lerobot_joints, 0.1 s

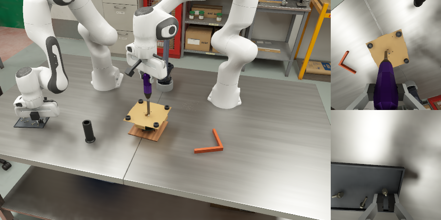R joints -25 25 2 145 -5 10 -34, 476 -523 776, 0 0 -100, -27 96 0, 8. L joints 40 -9 5 134 1 55 16, 402 20 1061, 0 0 -100, -47 -88 0, 34. Camera 1357 330 1653, -77 -19 -61, -24 97 1
{"right_j1.pos": -24.9, "right_j2.pos": 25.0, "right_j3.pos": 2.4, "right_j4.pos": 144.6, "right_j5.pos": -4.8, "right_j6.pos": 10.5, "right_j7.pos": -33.6, "right_grip.pos": 10, "left_j1.pos": 39.8, "left_j2.pos": -9.1, "left_j3.pos": 4.9, "left_j4.pos": 133.9, "left_j5.pos": 1.0, "left_j6.pos": 55.1, "left_j7.pos": 16.0, "left_grip.pos": 42}

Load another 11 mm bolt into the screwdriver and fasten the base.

{"right_j1.pos": -24.9, "right_j2.pos": 25.0, "right_j3.pos": 2.4, "right_j4.pos": 144.6, "right_j5.pos": -4.8, "right_j6.pos": 10.4, "right_j7.pos": -33.6, "right_grip.pos": 0, "left_j1.pos": 39.8, "left_j2.pos": -9.1, "left_j3.pos": 4.9, "left_j4.pos": 134.0, "left_j5.pos": 0.9, "left_j6.pos": 54.9, "left_j7.pos": 16.1, "left_grip.pos": 0}
